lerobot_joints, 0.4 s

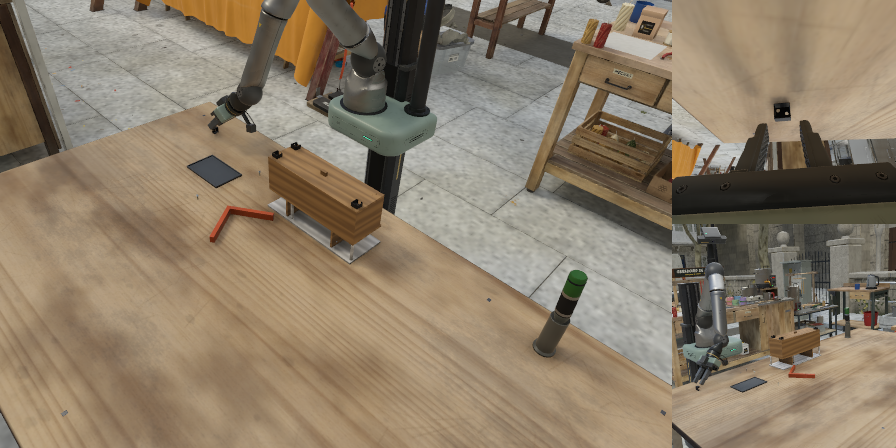R joints 8 37 -11 125 -97 33 -25, 459 -277 800, 14 -69 -71, 98 20 0, 34. Torso joints 456. Base. Camera 1247 1006 1620, -57 -51 -65, -70 71 6
{"j1.pos": 7.8, "j2.pos": 37.4, "j3.pos": -11.2, "j4.pos": 124.8, "j5.pos": -97.3, "j6.pos": 32.6, "j7.pos": -25.1, "grip.pos": 31, "t1.pos": 456.5, "forward.pos": 0.0, "left.pos": 0.0, "turn_left.pos": 0.0}

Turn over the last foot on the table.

{"j1.pos": 8.0, "j2.pos": 40.7, "j3.pos": -10.9, "j4.pos": 124.4, "j5.pos": -101.2, "j6.pos": 32.9, "j7.pos": -19.8, "grip.pos": 31, "t1.pos": 456.5, "forward.pos": 0.0, "left.pos": -0.1, "turn_left.pos": 0.0}
